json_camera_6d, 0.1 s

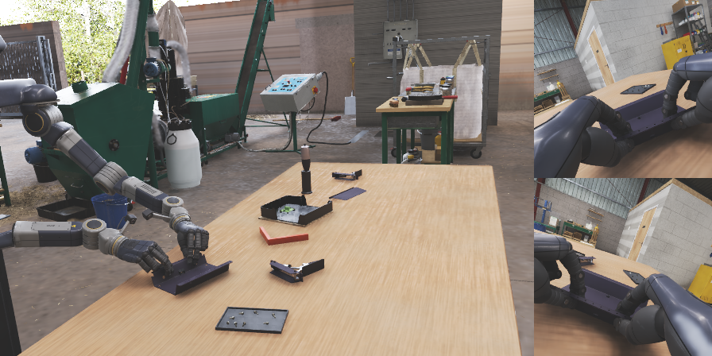R -273 255 1399, 67 73 14, 60 -41 -69, 0, tips 15 42 124, 21 53 126, 7 52 125, -10 43 56, -22 41 51. L -216 237 1459, 15 90 -42, -59 42 69, 0, tips 18 -42 124, 24 -53 126, 9 -52 125, -10 -43 56, -22 -42 51. Base. Camera 580, -6 -97 -23
{"right": {"position": [-0.273, 0.255, 1.399], "rotation": [0.446, -0.544, 0.711, 0.599, -0.409, -0.688], "gripper": 0.000, "thumb": [0.015, 0.042, 0.124], "index": [0.021, 0.053, 0.126], "middle": [0.007, 0.052, 0.125], "ring": [-0.010, 0.043, 0.056], "little": [-0.022, 0.041, 0.051]}, "left": {"position": [-0.216, 0.237, 1.459], "rotation": [-0.791, -0.147, -0.594, -0.595, 0.415, 0.688], "gripper": 0.000, "thumb": [0.018, -0.042, 0.124], "index": [0.024, -0.053, 0.126], "middle": [0.009, -0.052, 0.125], "ring": [-0.010, -0.043, 0.056], "little": [-0.022, -0.042, 0.051]}, "base": [0.000, 0.000, 0.000]}

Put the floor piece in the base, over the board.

{"right": {"position": [-0.274, 0.253, 1.399], "rotation": [0.445, -0.544, 0.711, 0.599, -0.409, -0.688], "gripper": 0.000, "thumb": [0.017, 0.069, 0.110], "index": [0.020, 0.037, 0.119], "middle": [0.004, 0.038, 0.117], "ring": [-0.010, 0.043, 0.056], "little": [-0.021, 0.041, 0.051]}, "left": {"position": [-0.217, 0.235, 1.458], "rotation": [-0.791, -0.148, -0.593, -0.594, 0.416, 0.689], "gripper": 0.000, "thumb": [0.018, -0.069, 0.110], "index": [0.020, -0.039, 0.119], "middle": [0.005, -0.038, 0.117], "ring": [-0.010, -0.043, 0.056], "little": [-0.021, -0.041, 0.052]}, "base": [0.000, 0.000, 0.000]}
